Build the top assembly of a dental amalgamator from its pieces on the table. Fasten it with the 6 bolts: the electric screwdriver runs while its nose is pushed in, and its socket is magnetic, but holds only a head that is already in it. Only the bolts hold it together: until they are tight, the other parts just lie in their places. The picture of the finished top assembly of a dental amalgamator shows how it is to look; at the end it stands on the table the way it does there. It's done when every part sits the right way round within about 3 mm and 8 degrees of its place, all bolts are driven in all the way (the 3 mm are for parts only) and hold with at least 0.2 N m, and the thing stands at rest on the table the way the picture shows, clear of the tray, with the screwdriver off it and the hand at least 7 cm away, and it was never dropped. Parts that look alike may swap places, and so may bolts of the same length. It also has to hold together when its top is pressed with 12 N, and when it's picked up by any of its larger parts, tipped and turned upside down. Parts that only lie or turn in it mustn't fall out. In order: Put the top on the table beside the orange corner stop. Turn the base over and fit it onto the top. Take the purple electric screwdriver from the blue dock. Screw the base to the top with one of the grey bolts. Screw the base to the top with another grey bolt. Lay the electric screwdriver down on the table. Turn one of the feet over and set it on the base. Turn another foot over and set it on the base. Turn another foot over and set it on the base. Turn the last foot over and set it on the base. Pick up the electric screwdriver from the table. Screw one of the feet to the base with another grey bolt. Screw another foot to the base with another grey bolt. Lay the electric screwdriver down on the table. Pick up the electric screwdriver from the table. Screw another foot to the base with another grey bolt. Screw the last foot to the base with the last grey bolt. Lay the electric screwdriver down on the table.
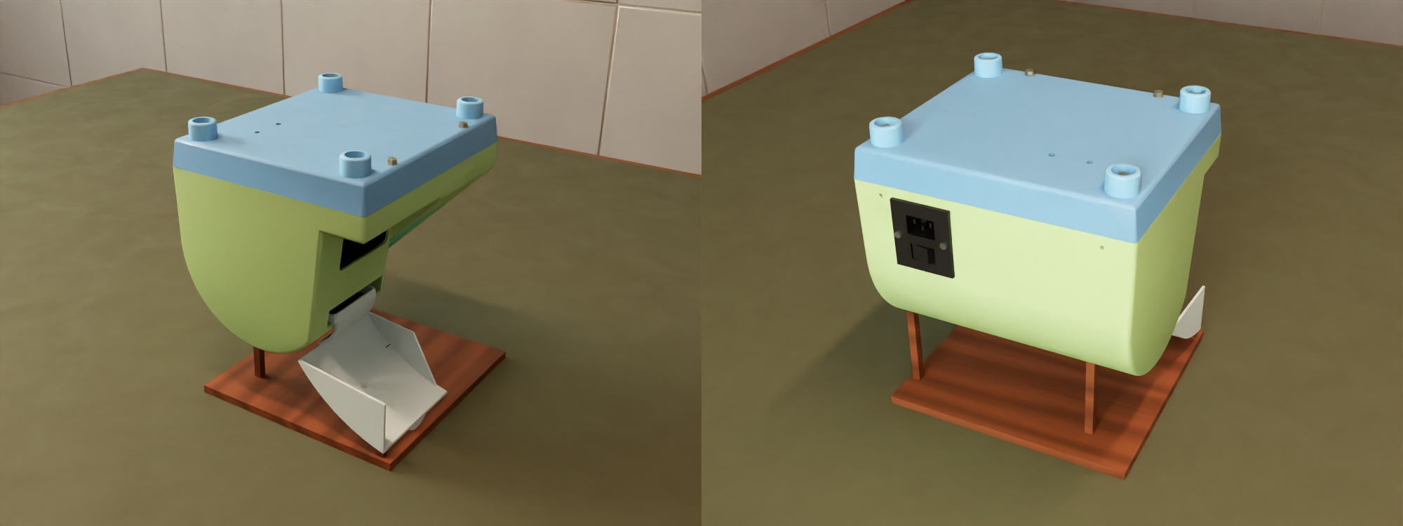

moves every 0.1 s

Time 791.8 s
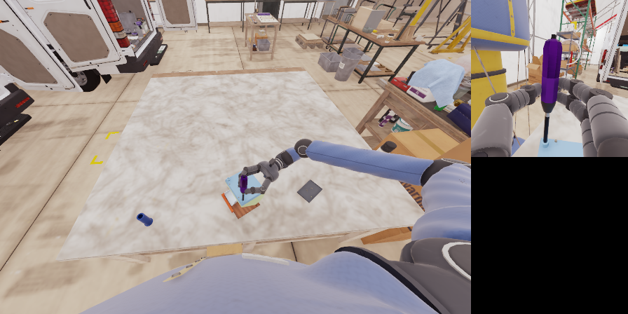C551 R508654334419500441441499581024t500476676i515523677m485522678e660606315 E496551

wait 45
Rm500476490
hold
hold
hold
hold
hold
hold
hold
hold
hold
hold
hold
hold
hold
hold
hold
hold
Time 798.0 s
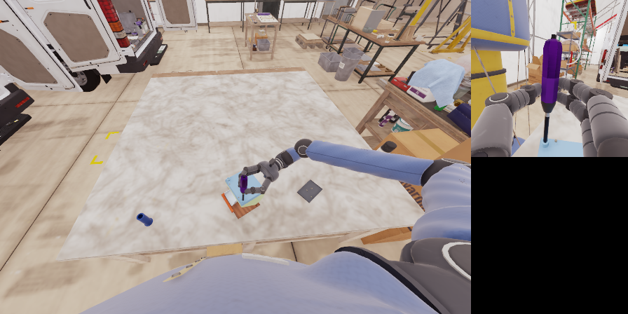C551 R508653334419500441441499581024t500476676i515523677m485522678e660606315 E496551

hold
R499499498
R499501498
R499502499
R499502499
hold
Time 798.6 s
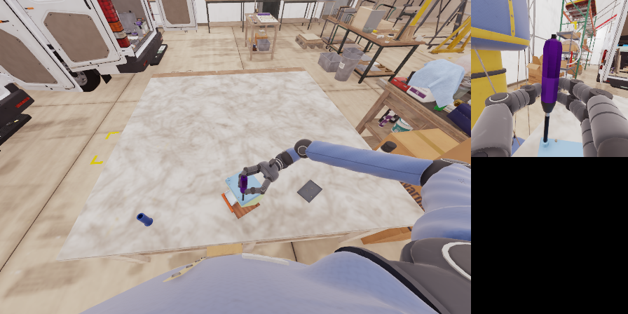C551 R508654334419500441441499581024t500476676i515523677m485522678e660606315 E496551

hold
R499501499
hold
hold
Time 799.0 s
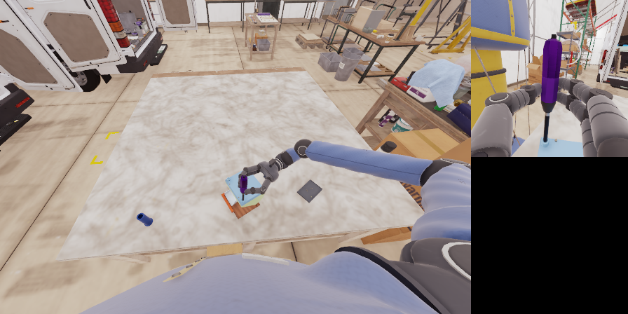C551 R508654334419500441441499581024t500476676i515523677m485522678e660606315 E496551

R499501499
hold
hold
R499501499
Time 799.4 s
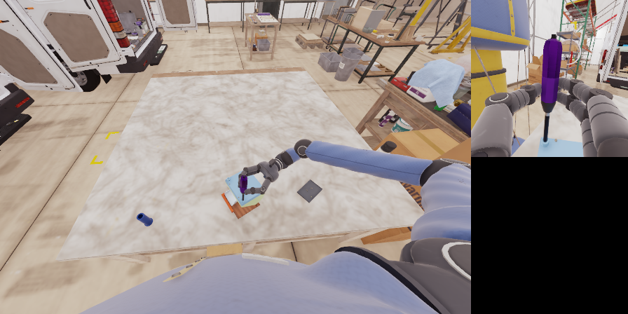C551 R508654334419500441441499581024t500476676i515523677m485522678e660606315 E496551

hold
R499502499
hold
hold
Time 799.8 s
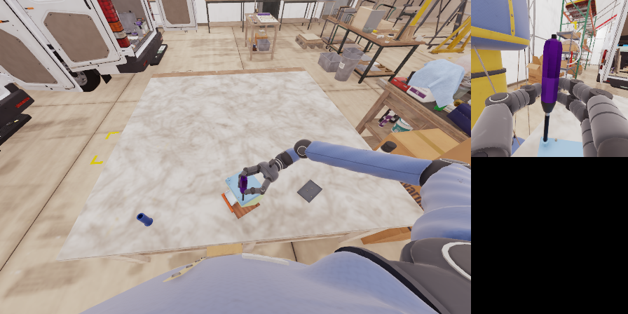C551 R508655334419500441441499581024t500476676i515523677m485522678e660606315 E496551

hold
hold
hold
hold
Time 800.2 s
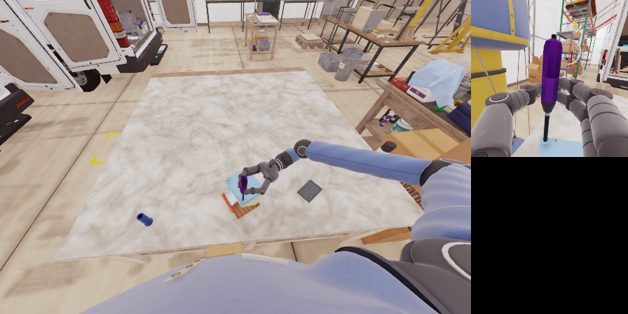C551 R508655334419500441441499581024t500476676i515523677m485522678e660606315 E496551

hold
R499501499
hold
hold
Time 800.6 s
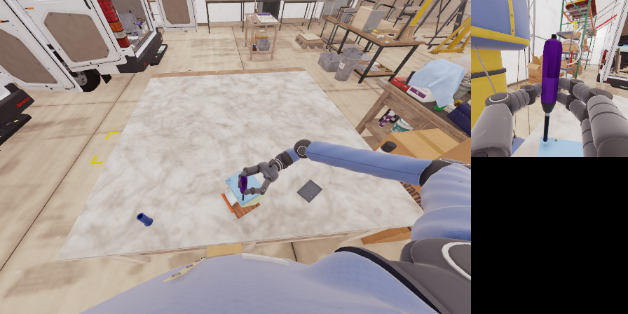C551 R508655334419500441441499581024t500476676i515523677m485522678e660606315 E496551

hold
R499501499
hold
hold
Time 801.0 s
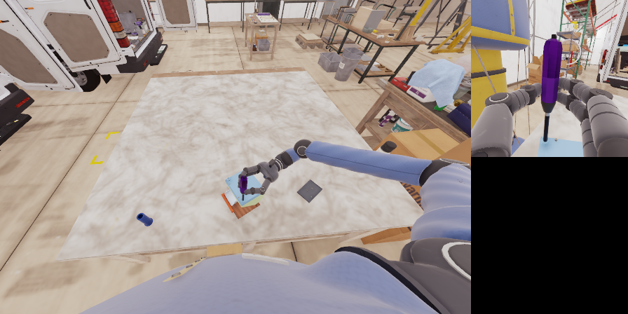C551 R508655334419500441441499581024t500476676i515523677m485522678e660606315 E496551

Re487554472
R499501499
R501503498i500477491
hold
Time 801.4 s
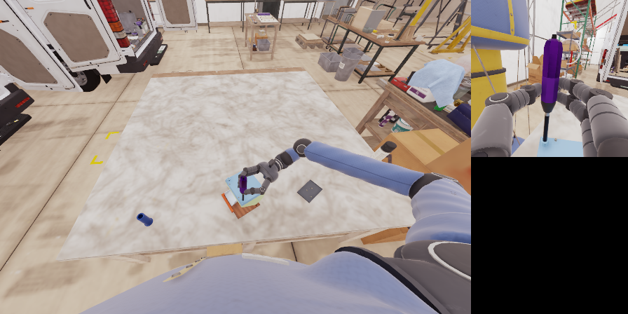C551 R508655334419500441441499581023t500476676i515523677m485522678e657619308 E496551

R499502498
hold
R499502499
hold
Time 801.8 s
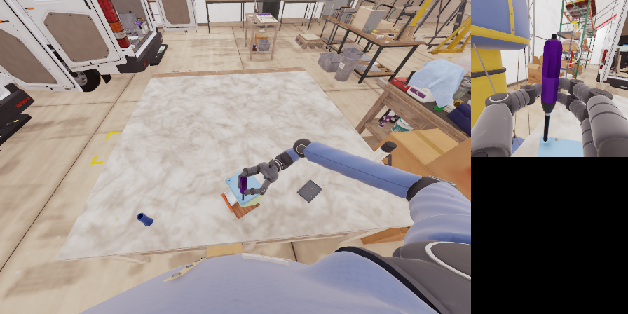C551 R508655334419500441441499581023t500477676i515523677m485522678e656620308 E496551

R499502499
hold
R499502499
R500502499
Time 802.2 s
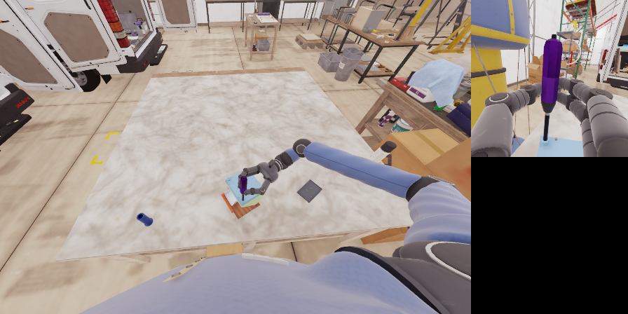C551 R508656334419500441441499581023t500477676i515523677m485522678e656620308 E496551

hold
R499503498
hold
R499502499
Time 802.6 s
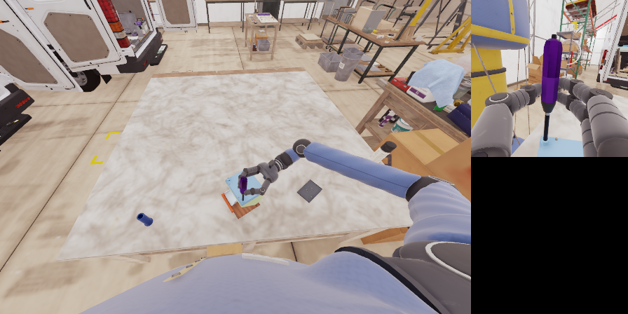C551 R508656334419500441441499581023t500477676i515523677m485522678e656621308 E496551

hold
hold
R499503499
hold
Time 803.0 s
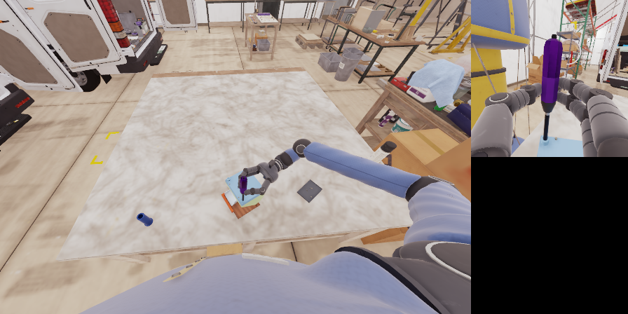C551 R508656334419500441441499581023t500477676i515523677m485522678e656621308 E496551

hold
hold
R499502499t500527488i500474489m500473489
hold
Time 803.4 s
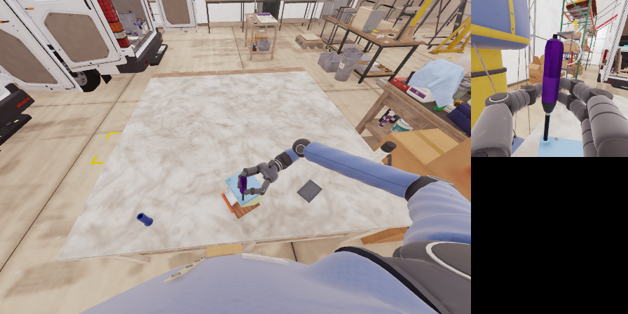C551 R508656334419500441441499581023t500478675i515524678m485523679e656621309 E496551

R500503499i500475490m500474489
hold
hold
hold
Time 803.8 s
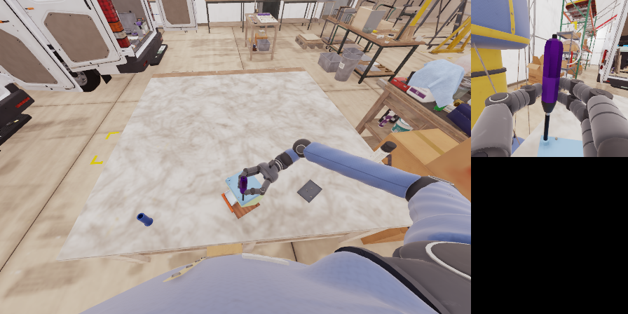C551 R508656334419500441441499581024t500477676i515524678m485523678e656621308 E496551

hold
hold
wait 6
Re482543478
hold
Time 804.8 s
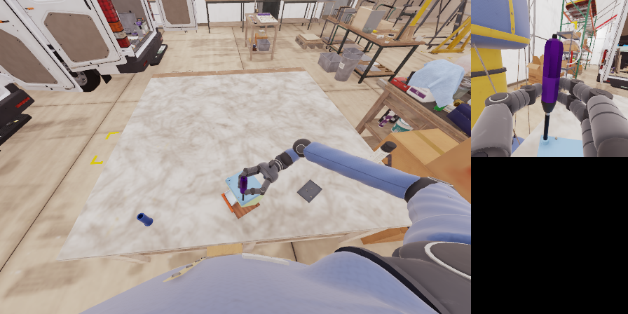C551 R508656335419500441441499581024t500477676i515524678m485523678e655624306 E496551

R499502498
R500501499499500500500
R500500503497500500500
R500500505495500500500
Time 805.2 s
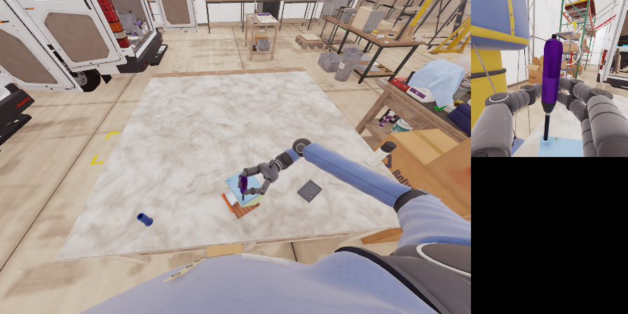C551 R508656335419498441441501581023t500477676i515523678m485523678e651632303 E496551

R500500508492500501500
R501501511490500501500
R501503512488500501500
R501504512488500501500
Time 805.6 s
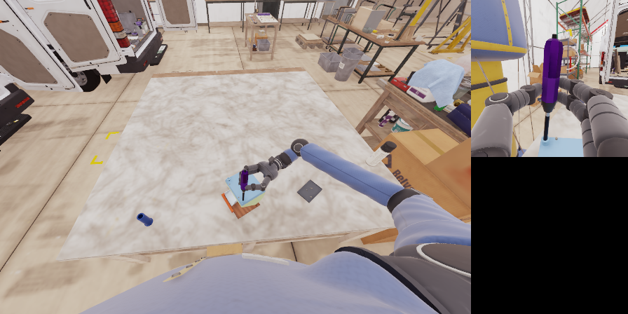C551 R509656340419489442441511580023t500477676i515523678m485523678e648635304 E496551

R500505512488500502500
R500506513487500502500e492504508
R501507513487500501500e495499510
R502507513488500501500
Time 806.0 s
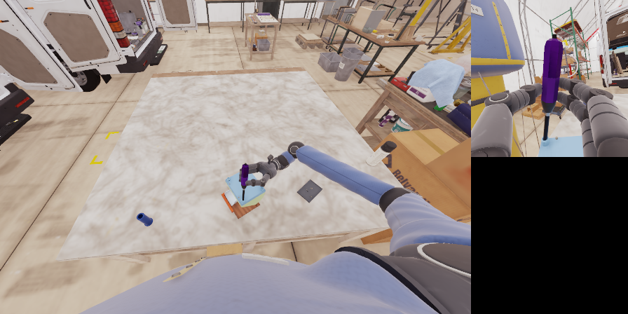C551 R510657345420476445440524577024t500477676i515523678m485522678e644637307 E496551

R501505511489500501500
R500504509491501501500
R500500506494501501500
R500495504
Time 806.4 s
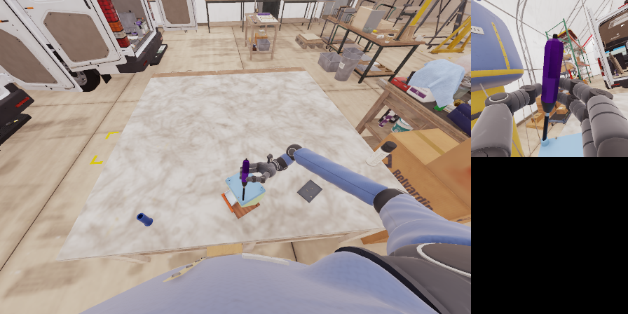C551 R510659350420467449440533573024t500477676i515523677m485522678e641640306 E496551

R500490503
R500488504e503492506
R500489504
R499492502
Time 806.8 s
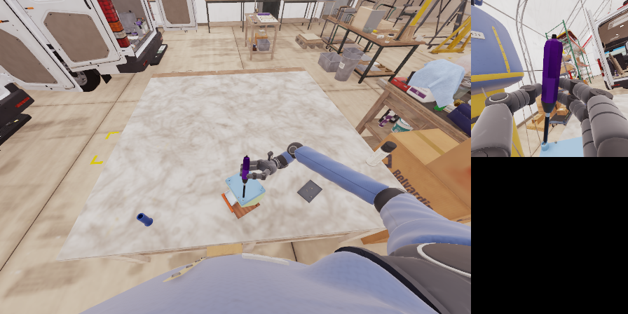C551 R511655352420467449440533573024t500477676i515523677m485522678e642639307 E496551

R499495500i500476490
hold
hold
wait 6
Rt500528488
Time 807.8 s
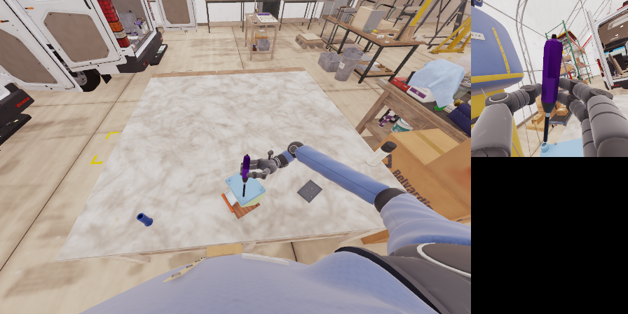C551 R511654352420467449440533573023t500477676i515523677m485522678e642639307 E496551

hold
hold
hold
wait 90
R498497499
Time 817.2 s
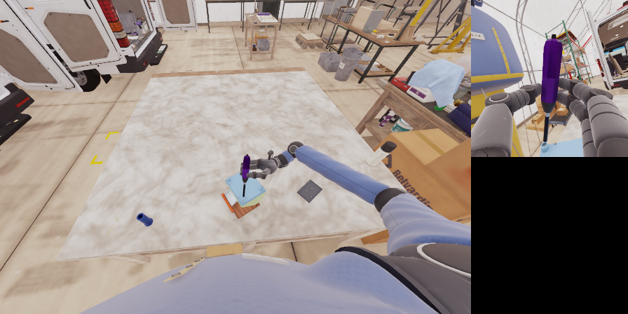C551 R511654352420467449440533573024t500477676i515523677m485522678e642639307 E496551

R499495499
R500492499502500499500
R503488499505500499500
R506485499509500499500
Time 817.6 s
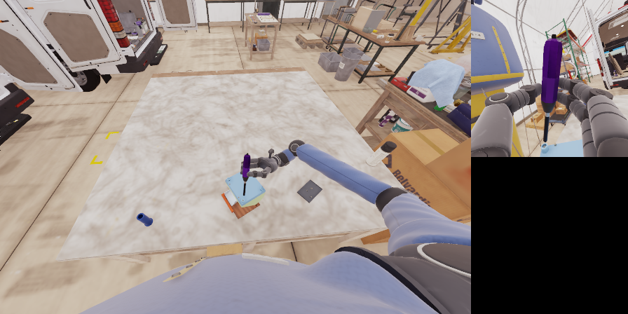C551 R512652353420469449441531574024t500477676i515523677m485522678e643637307 E496551

R511484499515501498500
R517485500520501498500
R524486501524500498500
R530489501527499498500
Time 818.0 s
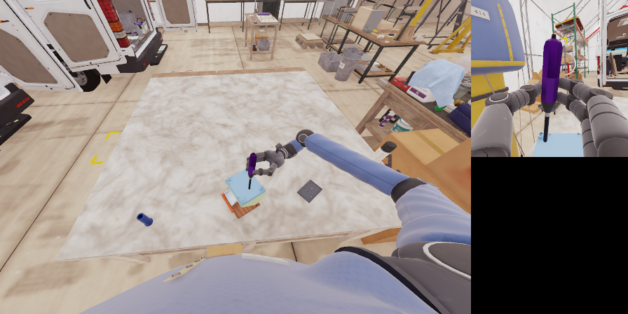C551 R519647353419486443442511581024t500476676i515523677m485522678e652624311 E496551

R534492501529498498500
R537496502529496498500
R540499503529494498500
R542502503528492498500
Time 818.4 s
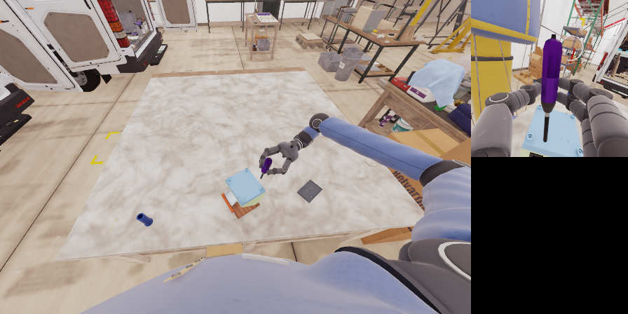C551 R535646354421514440439478576024t500476676i515523677m485522678e662603314 E496551

R542504503526490498500
R541506503524490498500e510460509
R538507502521490498500t500529487e509458508
R535507501518490498500e507459508
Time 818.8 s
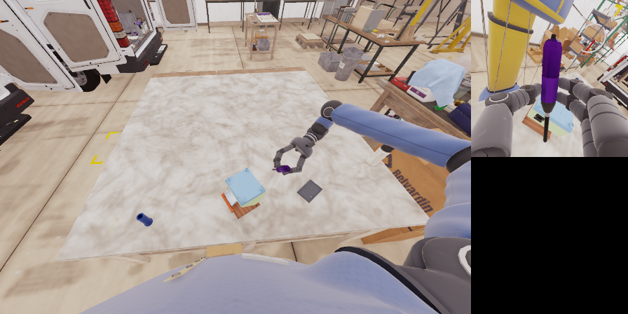C551 R553650355429537439429456556024t500476677i515522677m485522678e667587315 E496551

R532508501517490499500e506463507
R532509502517489499500e505466506
R535509502517488498500e504467505
R537510502517488498500e503468503
